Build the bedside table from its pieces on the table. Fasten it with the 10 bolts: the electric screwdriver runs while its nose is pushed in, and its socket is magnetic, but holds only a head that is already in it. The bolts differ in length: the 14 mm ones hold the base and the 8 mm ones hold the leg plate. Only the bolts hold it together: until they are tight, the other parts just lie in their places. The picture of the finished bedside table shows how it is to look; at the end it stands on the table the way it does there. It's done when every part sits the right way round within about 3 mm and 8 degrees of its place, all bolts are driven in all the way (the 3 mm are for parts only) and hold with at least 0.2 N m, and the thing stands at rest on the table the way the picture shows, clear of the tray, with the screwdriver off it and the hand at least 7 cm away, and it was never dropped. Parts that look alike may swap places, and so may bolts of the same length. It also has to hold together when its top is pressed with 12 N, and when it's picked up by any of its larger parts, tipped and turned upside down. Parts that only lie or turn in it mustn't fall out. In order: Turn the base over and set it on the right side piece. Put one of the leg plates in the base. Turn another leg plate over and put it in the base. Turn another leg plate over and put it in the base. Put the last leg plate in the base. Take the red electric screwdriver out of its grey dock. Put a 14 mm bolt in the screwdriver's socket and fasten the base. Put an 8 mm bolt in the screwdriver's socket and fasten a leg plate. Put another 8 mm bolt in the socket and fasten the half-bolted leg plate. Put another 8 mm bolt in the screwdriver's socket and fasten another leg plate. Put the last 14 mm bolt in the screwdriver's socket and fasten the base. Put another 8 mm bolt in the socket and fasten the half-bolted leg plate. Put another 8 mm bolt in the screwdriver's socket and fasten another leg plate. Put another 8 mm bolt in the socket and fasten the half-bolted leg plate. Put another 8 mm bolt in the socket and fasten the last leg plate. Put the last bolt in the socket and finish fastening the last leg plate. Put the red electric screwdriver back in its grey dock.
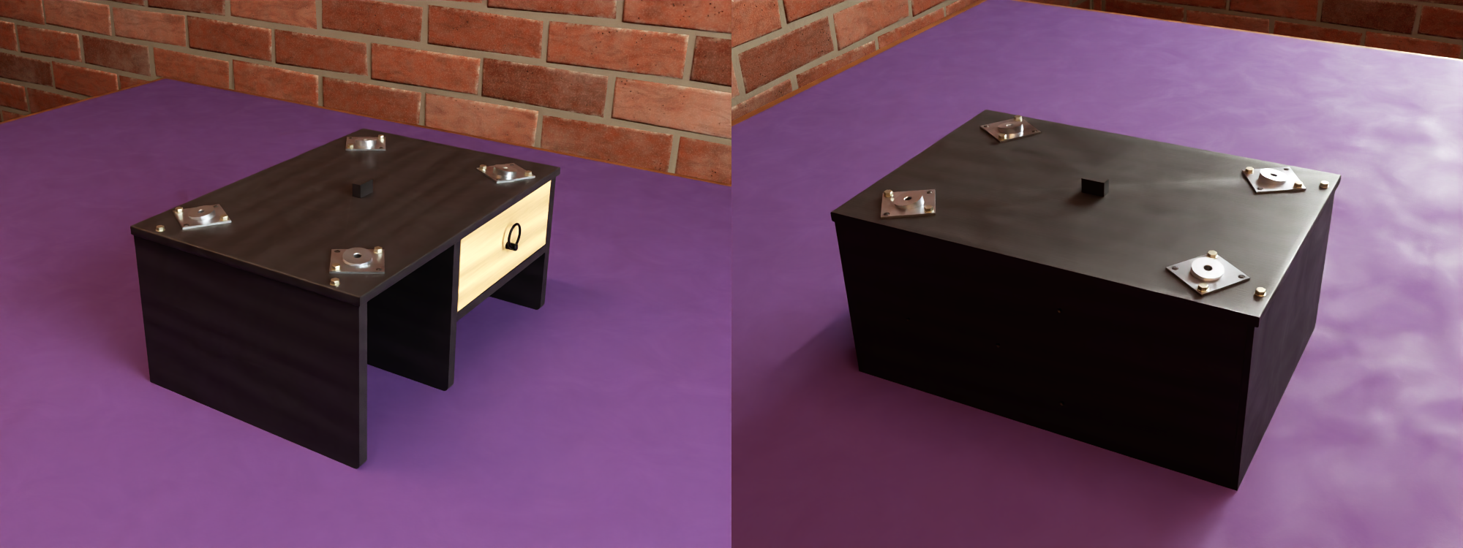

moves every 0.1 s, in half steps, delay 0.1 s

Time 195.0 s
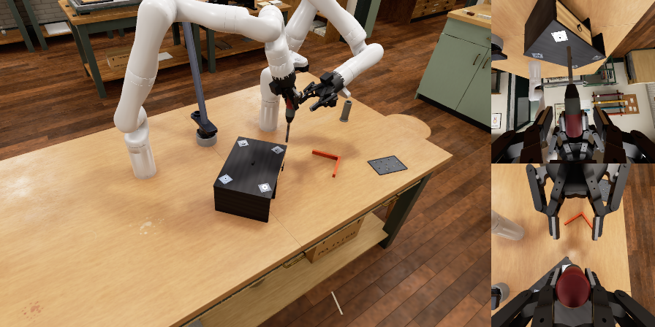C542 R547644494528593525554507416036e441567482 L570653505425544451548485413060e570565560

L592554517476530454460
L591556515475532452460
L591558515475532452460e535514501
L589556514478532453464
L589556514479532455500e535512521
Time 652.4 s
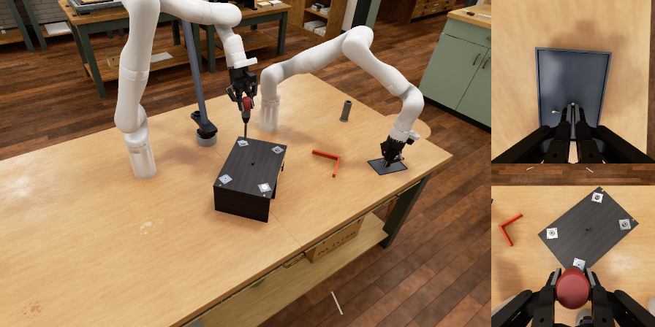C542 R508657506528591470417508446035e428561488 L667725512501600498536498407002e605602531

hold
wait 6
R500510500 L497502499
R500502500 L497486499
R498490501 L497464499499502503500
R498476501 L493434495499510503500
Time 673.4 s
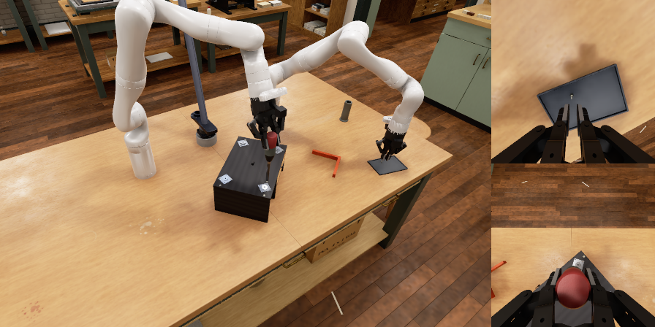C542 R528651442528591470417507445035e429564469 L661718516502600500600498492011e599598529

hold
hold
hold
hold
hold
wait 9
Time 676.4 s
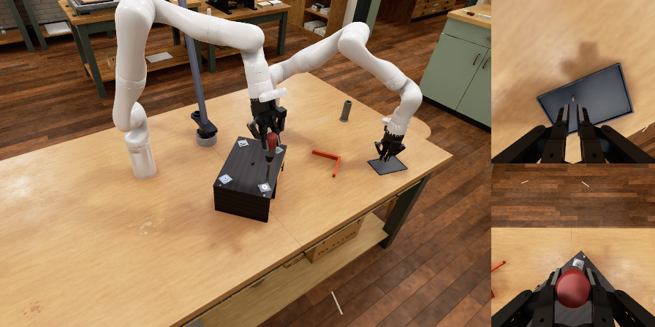C542 R528652442528591470417507445035e429565469 L661721516501600500599499489011e600599528

R500504500 L500510500
L500512500
R500502500 L500512500
R500502500 L500510500
R500504500 L500510500
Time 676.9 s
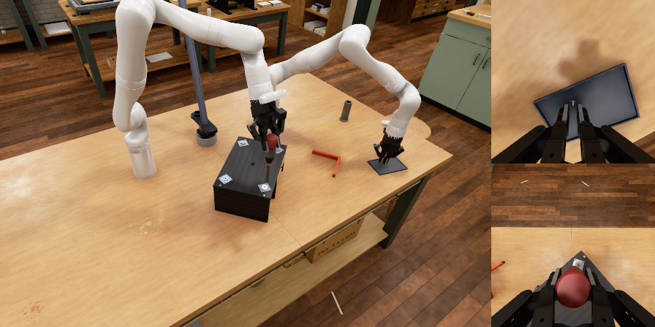C542 R528654442528591470417507445035e430565469 L661725516501600500599499488011e601601528

R500502500
R499504503 L500504500
R499504503
R501506502
R500504500 L500500500500502500494
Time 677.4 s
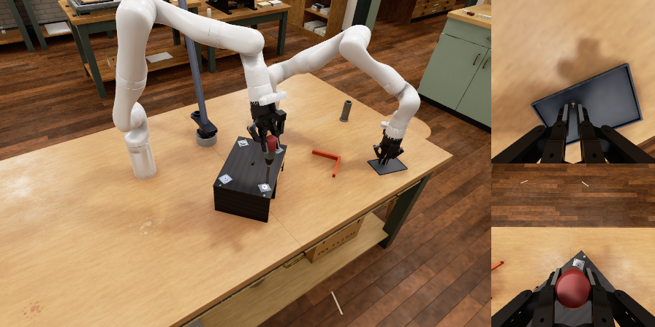C542 R528655442528591470417507445035e430565469 L661725516502600500599498488011e601601528

R500508500 L500500500500502500494
L500502500500500500494
R498508501
hold
hold
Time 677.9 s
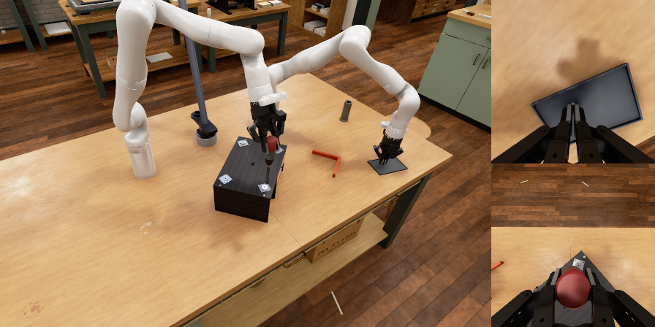C542 R528655442528591469417507445035e430565469 L661725516502600500599498488002e601601528

R500508500 L500504500
hold
R500510500 L498506501
hold
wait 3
R500510500
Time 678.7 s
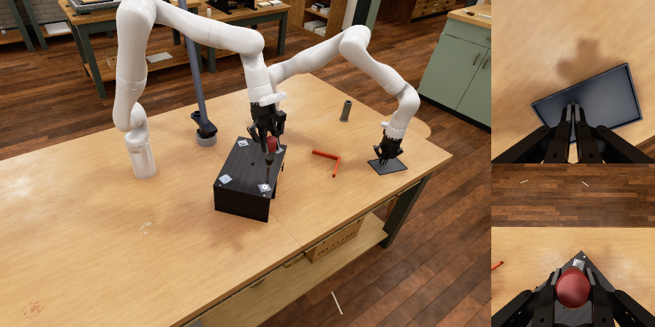C542 R528655442528591470417507445035e430565469 L661725516502600500599498488002e601601528

hold
hold
R498510501
hold
R498512501
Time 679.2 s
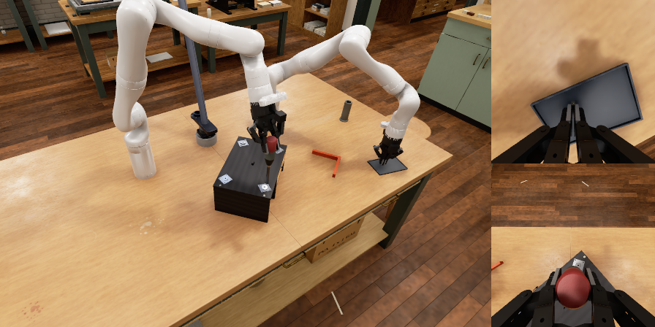C542 R528656442528591469417507445035e430565469 L661725516502600500599498488002e601601528

hold
hold
hold
hold
R500512500
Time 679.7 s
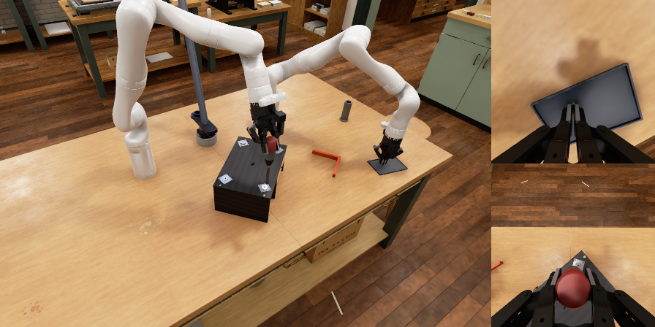C542 R528656442528591469417507445035e430565469 L661725516502600500599498488002e601601528

hold
hold
hold
hold
hold
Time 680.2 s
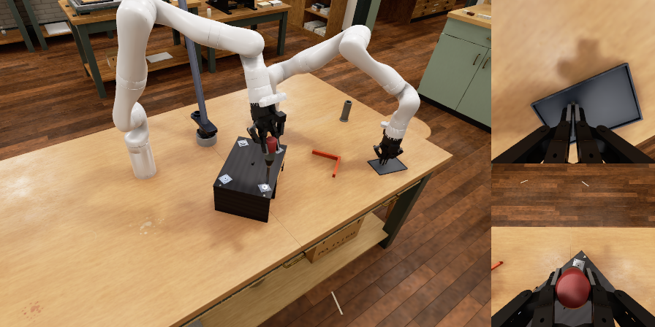C542 R528656442528591470417507445035e430565469 L661725516502600500599498488002e601601528

hold
R500512500
hold
hold
hold
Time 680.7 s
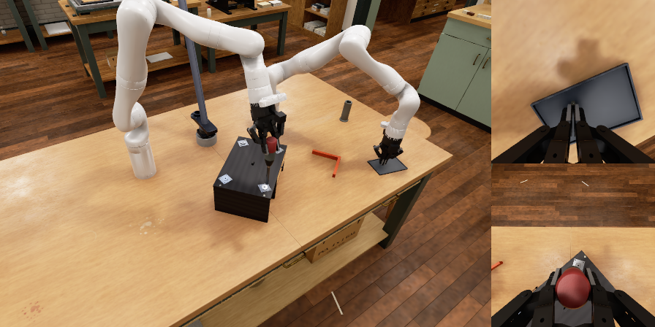C542 R528656442528591470417507445035e430565469 L661725516502600500599498488002e601601528

R498512501
hold
hold
hold
R500512500
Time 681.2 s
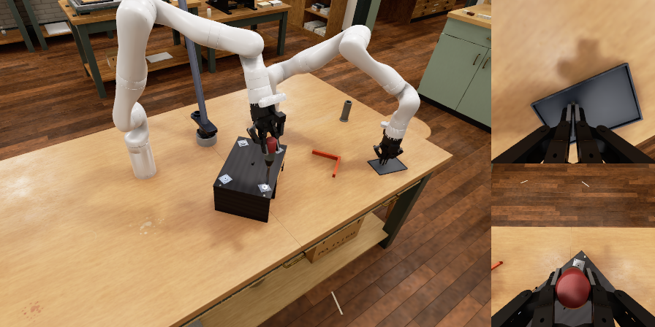C542 R528656442528591470417507445035e430565469 L661725516502600500599498488002e601601528

hold
hold
hold
hold
R500512500
hold
R500514500
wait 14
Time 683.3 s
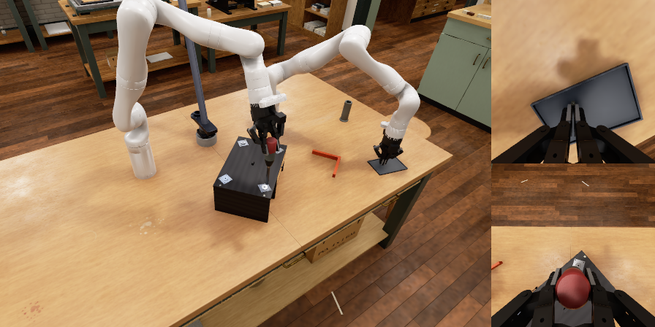C542 R528657442528591470417507445035e431565469 L661725516502600500599498488002e601601528

hold
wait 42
Le486516467
hold
R498512501
hold
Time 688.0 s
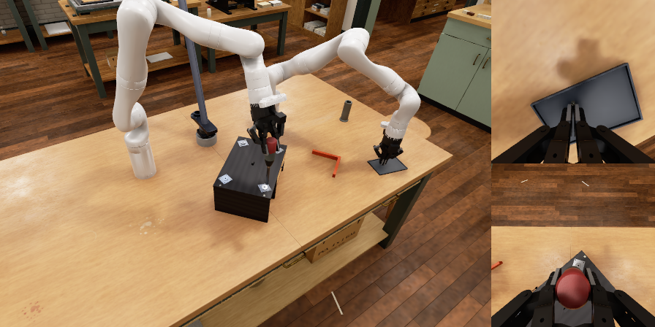C542 R528657442528591470417507445035e431565469 L661725516502600499599498488002e599603524

hold
R500512500
hold
hold
hold
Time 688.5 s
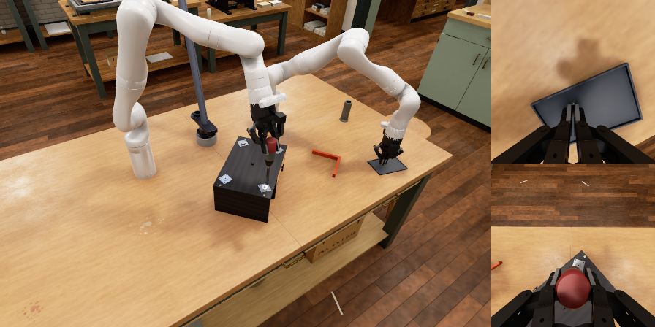C542 R528657442528591469417507445035e430565469 L661725516502600500599498488002e599603524

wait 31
R500510500 L498498501
R500500500 L499478503
R500490500 L498450501498504501500
R497482499 L493426495498516504500
R499464503 L475428489499530510500
R504440507 L461444483499548514500
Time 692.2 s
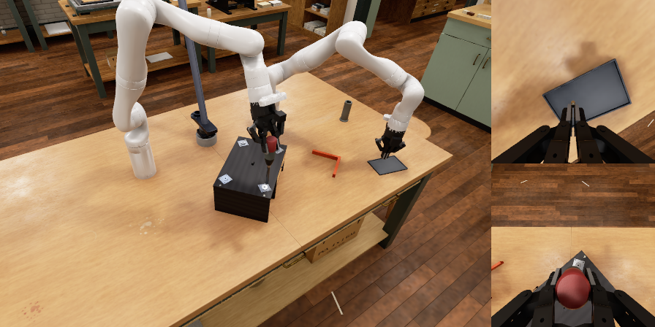C542 R528651442528591470417508445035e429564469 L658711515497600498596502472002e596596528

R512440521 L452462481496560518500
R528452546 L447476479496566518500
R542464570 L446482478495568519500
R548472581 L446484473496570521500
R549476578 L446488478494568522500
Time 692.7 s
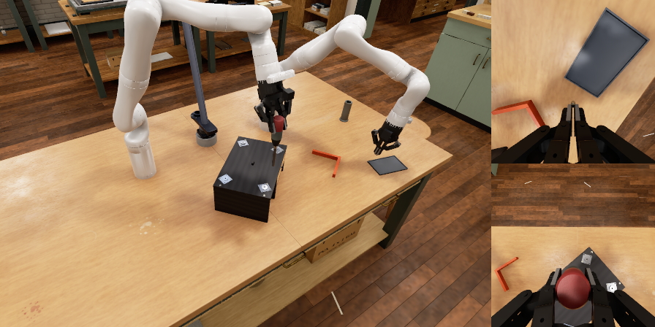C542 R537640458528591470416507446035e436566473 L647705508480598502560514421002e596594531

R549484578 L446492478491566521500
R540496567497500499500 L448492481489564520500
R524512542 L447490479485562522500
R510522517 L447490479482560524500
L448492481480560525500
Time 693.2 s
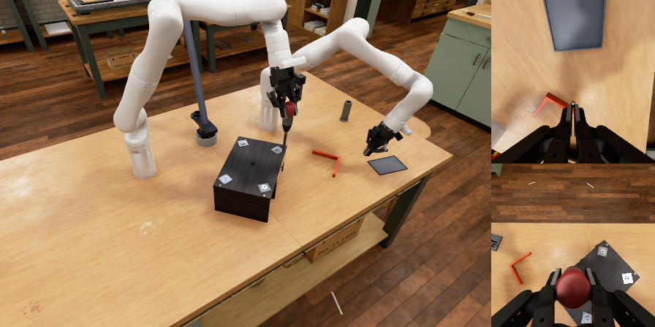C542 R544642470528591469416507445035e447570478 L634704501463593505503507400002e600596532

R499504503 L446490478479562523500
L447490479479562523500
L447488479477560524500
L445488480474558526500
L446488478472556527500
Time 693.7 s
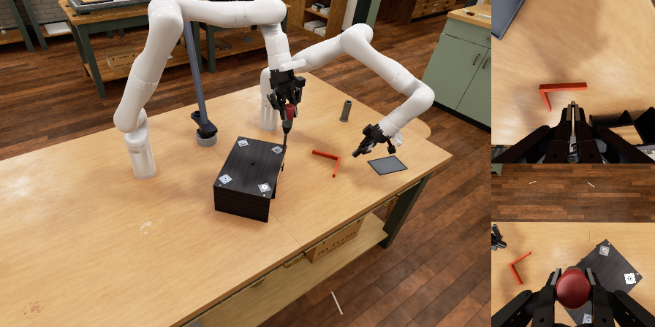C542 R543642470528591469417507445035e447570478 L622702494449586510454483413002e604600532

L449488478469554527500
L449488478466554529500
L447488479464554530500
L446490478464552530500
L445490476464552530500
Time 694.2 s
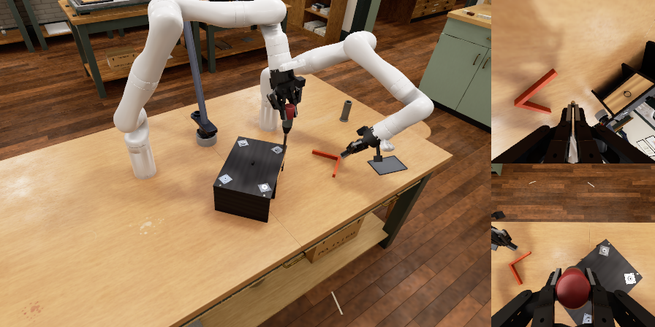C542 R543642470528591469417507445035e447570478 L607699486435575514428446455002e608606532

L444490479462550531500
R500498500 L443490477458548531500
L446488478453546531500
L445488480454544533500
L445488480452542534500
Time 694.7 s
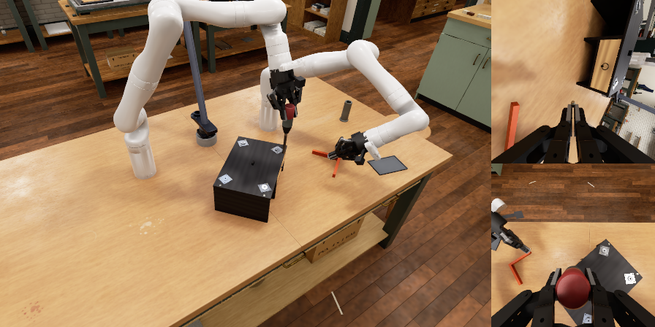C542 R543642470528591469417507445035e447570478 L589695478423560520443420520002e612614530

L446488478451542535500
L448488477450540533500
L446490478450538533500
L444488479448536534500
L444486479446532535500
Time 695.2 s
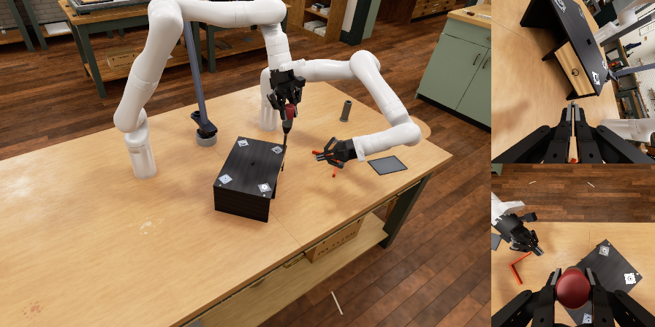C542 R543642470528591469417507445035e447570478 L574690472414546524483432572002e616625527

L446486478445528536500
L449488478445526536500
L447488479445526536500
L443490480445524533500
L438494484449522531500
